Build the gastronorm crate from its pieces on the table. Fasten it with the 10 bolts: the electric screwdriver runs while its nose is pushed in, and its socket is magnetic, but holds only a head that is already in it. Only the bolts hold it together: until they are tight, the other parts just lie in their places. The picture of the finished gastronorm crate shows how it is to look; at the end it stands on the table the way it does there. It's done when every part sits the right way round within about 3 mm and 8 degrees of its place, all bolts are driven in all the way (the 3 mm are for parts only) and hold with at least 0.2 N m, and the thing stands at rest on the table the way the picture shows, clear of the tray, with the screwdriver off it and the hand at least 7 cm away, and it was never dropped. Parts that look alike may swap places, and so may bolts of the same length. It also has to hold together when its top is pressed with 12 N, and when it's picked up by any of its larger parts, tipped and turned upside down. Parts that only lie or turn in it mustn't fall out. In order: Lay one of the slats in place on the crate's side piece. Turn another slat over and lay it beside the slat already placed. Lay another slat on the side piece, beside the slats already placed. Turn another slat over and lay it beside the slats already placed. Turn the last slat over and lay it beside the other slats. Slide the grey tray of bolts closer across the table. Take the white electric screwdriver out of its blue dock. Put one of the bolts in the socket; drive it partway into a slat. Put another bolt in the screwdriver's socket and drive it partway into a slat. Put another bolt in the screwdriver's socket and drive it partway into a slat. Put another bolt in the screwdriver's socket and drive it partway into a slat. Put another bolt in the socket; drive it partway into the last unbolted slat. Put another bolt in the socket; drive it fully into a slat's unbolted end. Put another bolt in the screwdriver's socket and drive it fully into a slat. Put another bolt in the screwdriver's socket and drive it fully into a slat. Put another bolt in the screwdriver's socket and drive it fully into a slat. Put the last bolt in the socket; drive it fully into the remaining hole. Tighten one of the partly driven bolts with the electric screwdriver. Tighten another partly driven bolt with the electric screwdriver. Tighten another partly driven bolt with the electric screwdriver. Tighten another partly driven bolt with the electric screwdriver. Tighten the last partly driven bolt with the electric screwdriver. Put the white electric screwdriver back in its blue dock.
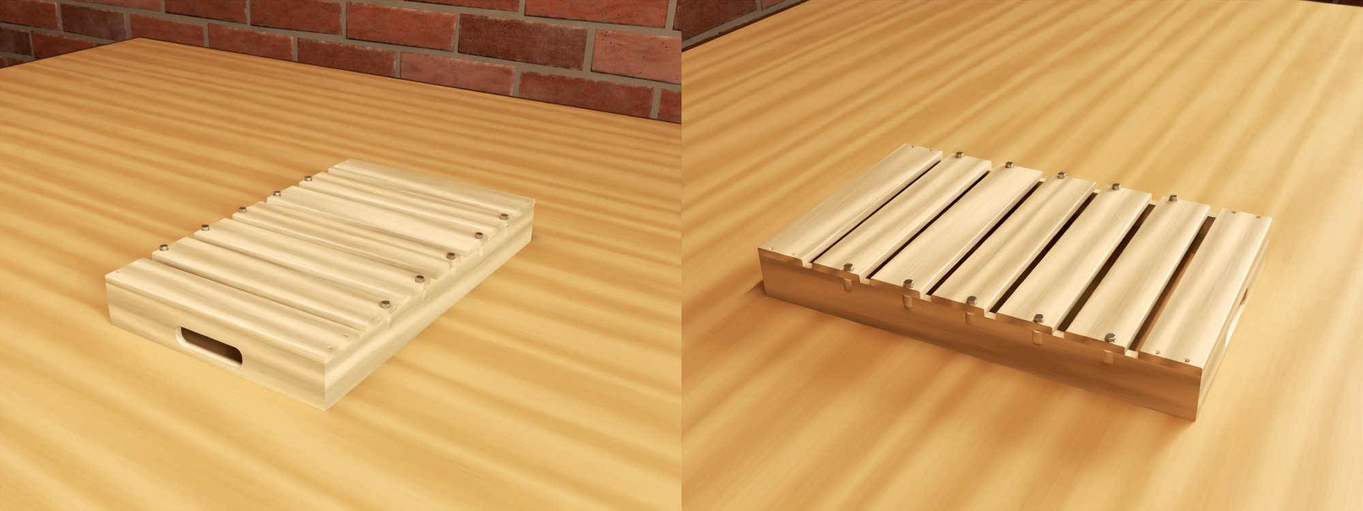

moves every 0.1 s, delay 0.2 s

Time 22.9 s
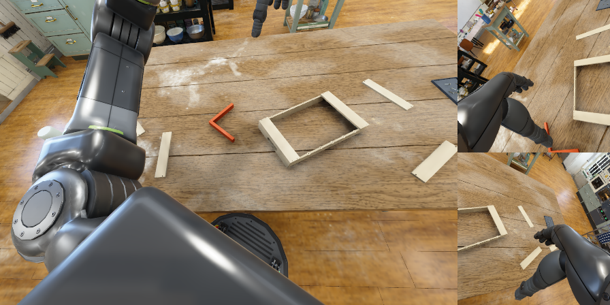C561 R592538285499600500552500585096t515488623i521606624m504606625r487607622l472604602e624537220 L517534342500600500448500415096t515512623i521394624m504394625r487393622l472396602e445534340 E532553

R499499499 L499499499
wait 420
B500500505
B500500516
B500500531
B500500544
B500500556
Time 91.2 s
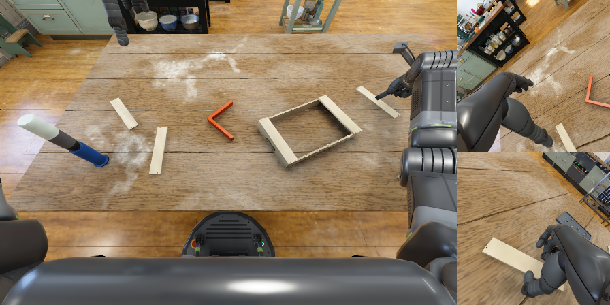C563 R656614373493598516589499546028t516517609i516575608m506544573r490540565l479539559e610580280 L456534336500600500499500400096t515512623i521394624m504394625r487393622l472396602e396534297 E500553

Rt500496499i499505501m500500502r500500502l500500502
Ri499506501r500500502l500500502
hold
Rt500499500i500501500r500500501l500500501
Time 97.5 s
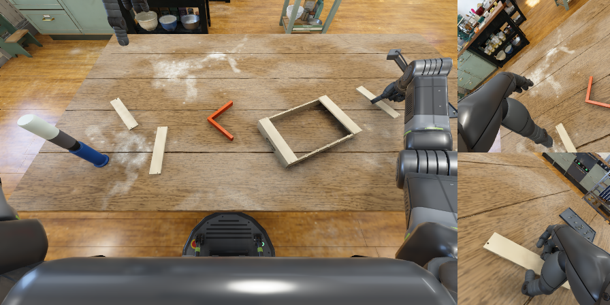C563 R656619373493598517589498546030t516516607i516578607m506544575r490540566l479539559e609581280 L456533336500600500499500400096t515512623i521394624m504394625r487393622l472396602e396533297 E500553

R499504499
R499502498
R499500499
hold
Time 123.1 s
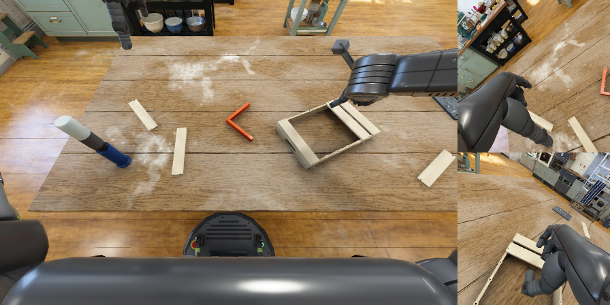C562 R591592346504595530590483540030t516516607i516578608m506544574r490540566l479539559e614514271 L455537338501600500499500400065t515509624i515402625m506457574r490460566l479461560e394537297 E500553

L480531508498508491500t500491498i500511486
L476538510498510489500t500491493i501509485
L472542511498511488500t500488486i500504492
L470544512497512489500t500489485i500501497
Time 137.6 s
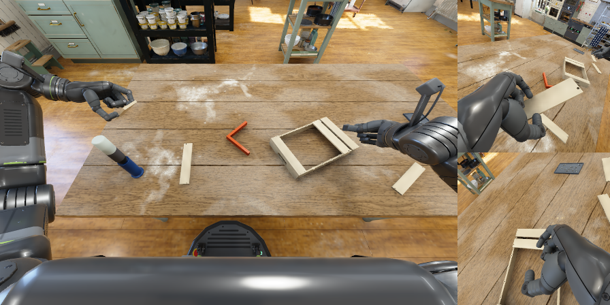C559 R591597335448559562586536537030t516516607i516578608m506544574r490540566l479539559e631573228 L420580335570558458450498413020t517478607i517430608m506455563r490457556l478458551e379592268 E500553

R450503518507489514500e494517522 L516477487485489493500
R450500518506488514500 L517480489485489494500
R451498517506488513500 L517481491485489495500
R450498514506488513500 L519482492485489496500
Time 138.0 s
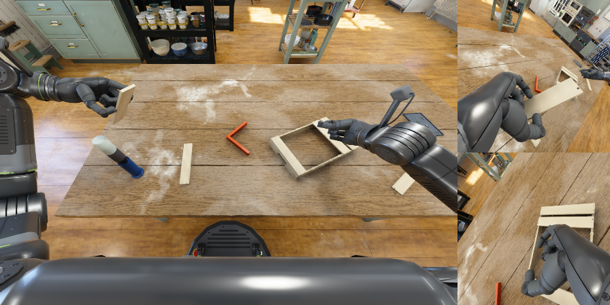C559 R570597342430540558571548552030t516516607i516578608m506544574r490540566l479539559e628580236 L427571330581543459463484409020t517478607i517430608m506455563r490457556l478458551e377592264 E500553

R448496512507487513500 L520482493485488497500
R448495509507486512500 L522484494485488498500
R449493507506486512500e480523521 L523486495486487498500
R449492507506486512500 L524487497486486498500
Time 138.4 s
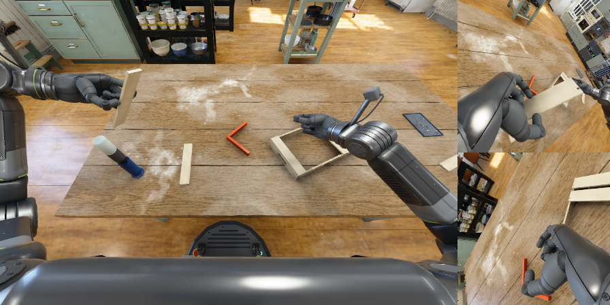C559 R548595347414521547551553568030t516516607i516578608m506544574r490540566l479539559e619595246 L436563327589531466477465409020t517478607i517430608m506455563r490457556l478458551e374590261 E500553

R449491507506487512500 L525489498487486499500
R449491505506486512500 L527490499487486500500
R451491503506486511500 L529491500488486500500
R451491501507487511500e478512522 L532493502488485499500
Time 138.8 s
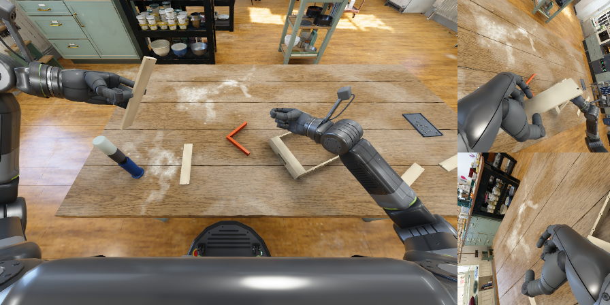C559 R527591349405503530527553580030t516516607i516578608m506544574r490540566l479539559e610604255 L447559327594525478494449414020t517478607i517430608m506455563r490457556l478458551e372586262 E500553

R453491499506488510500 L535497504489484499500
R459493498505490508500 L538502505491483499500
R466495498503493505500 L541507507493484498500
R477497499 L542514510497485496500
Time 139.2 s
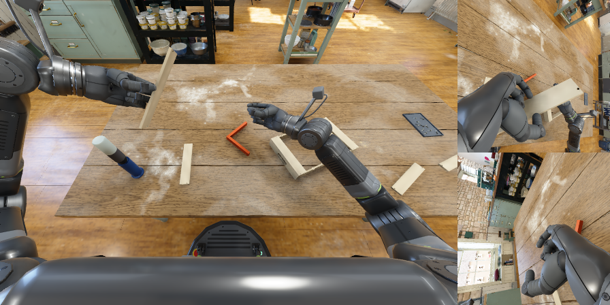C559 R507587349402487513505548588030t516516607i516578608m506544574r490540566l479539559e601608264 L461558329597522496511436424020t517477607i517430608m506455563r490457556l478458551e374582269 E500553

R487498499500499501500 L541521513500487495500
R495499499 L538530515505490493500
L535537516508494491500
L530542516511497489500
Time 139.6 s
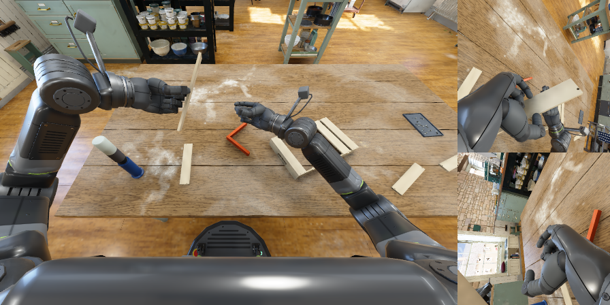C559 R500587348402484510501547588030t516516607i516578608m506544574r490540566l479539559e596610266 L477566335598515513520435427020t517477607i517431608m506455563r490457556l478458551e383590276 E500553

L526543516512500489500
L523542516512502489500
L521539515512503489500
R500499500 L520532511510503491500
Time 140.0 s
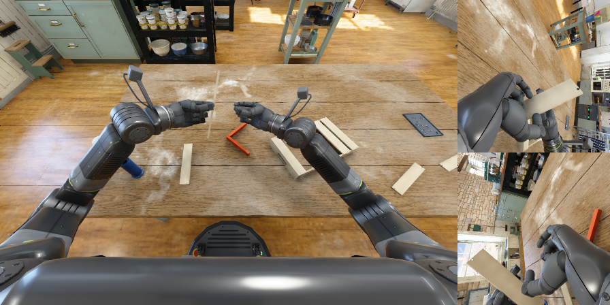C559 R500587348402485510501547588030t516516607i516578608m506544574r490540566l479539559e595611266 L489582342599497514511444418020t517477607i517431608m506455563r490457556l478458551e393607268 E500553

L519523507507502494500
L515513504503501497500
L510505502501500498500
hold
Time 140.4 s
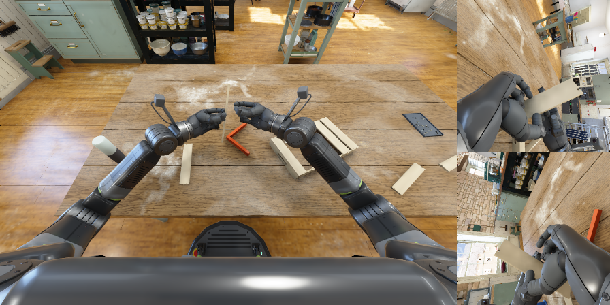C559 R500587348402485510501547588030t516516607i516578608m506544574r490540566l479539559e595611266 L497592345599486510502453412020t517477607i517431608m506455563r490457556l478458551e399613265 E500553

L501500500
hold
hold
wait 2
Li502510496
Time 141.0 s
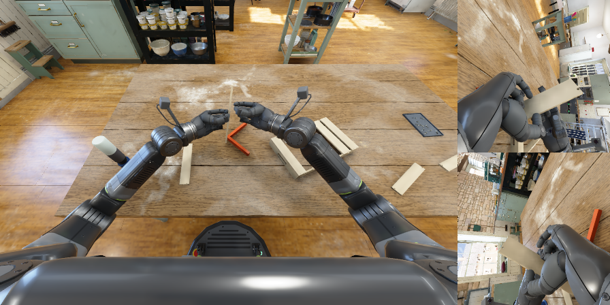C559 R500587348402484510501547588030t516516607i516578608m506544574r490540566l479539559e595611266 L498592345598486510502453412020t517477607i517431608m506455563r490457556l478458551e401614265 E500553

hold
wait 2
Lt499494498
hold
hold
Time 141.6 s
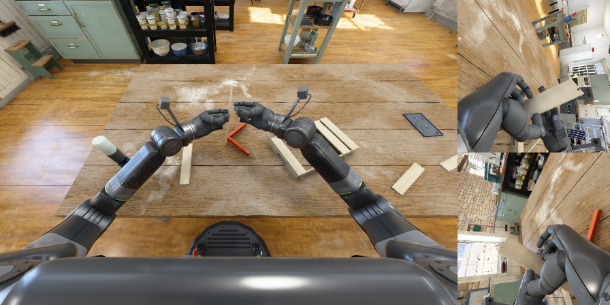C559 R500587348402484510501547588030t516516607i516578608m506544574r490540566l479539559e595611266 L498592345598486510502453412020t517477607i517431608m506455563r490457556l478458551e401614265 E500553

hold
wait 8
R499499499
R498499499500502501500
R497499500500504503500
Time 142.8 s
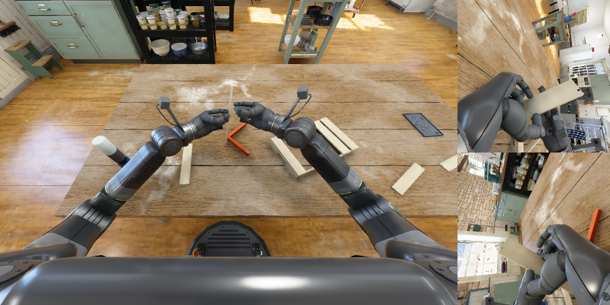C559 R500587348402484510501547588030t516516607i516578608m506544574r490540566l479539559e595611266 L498592345598486510502453412020t517477607i517431608m506455563r490457556l478458551e401614265 E500553

R495498500499505504500
R493498500499505503500 Lt500493498
R492498500500504502500
R493499500
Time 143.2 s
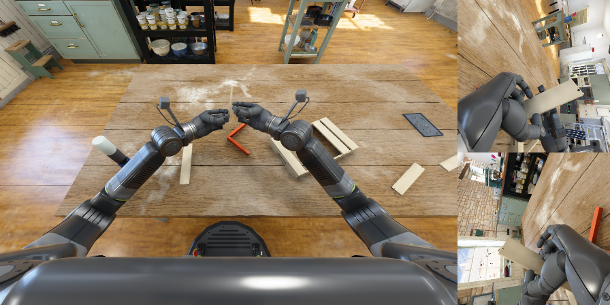C559 R498586349403481516505548587030t516516607i516578608m506544574r490540566l479539559e589615264 L498592345598486510502453412020t517477607i517431608m506455563r490457556l478458551e401614265 E500553

R495499500 Li501509496
R497499500 Lt500493497
hold
hold
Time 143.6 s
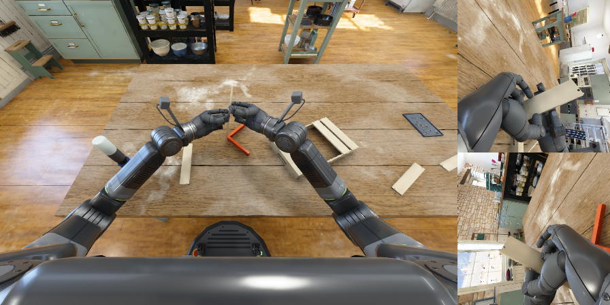C559 R496586349404480518506548588030t516516607i516578608m506544574r490540566l479539559e586617264 L498592345598486510502453412020t517477607i517431608m506455563r490457556l478458551e401614265 E500553

Rt500501500i500498500
Rt501507499i501493500
Rt500506500i500497500
Rt500504499i500497499r500500499
Rt500505499i501495498m500500497r500500497l500500497
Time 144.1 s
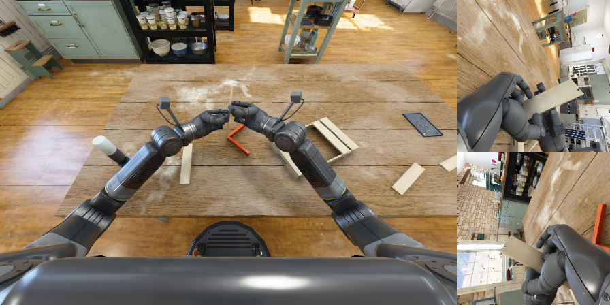C559 R496586349404480518506548588023t516521606i516573608m506544574r490540566l479539559e586617264 L498592345598486510502453412020t517477607i517431608m506455563r490457556l478458551e401614265 E500553

Rt500507498i501492498l501500497
Rt501506498m500500497r500500497
Rt501508498i501493499m500500497r500500497l501501498
Ri501493498m500500497l500500498
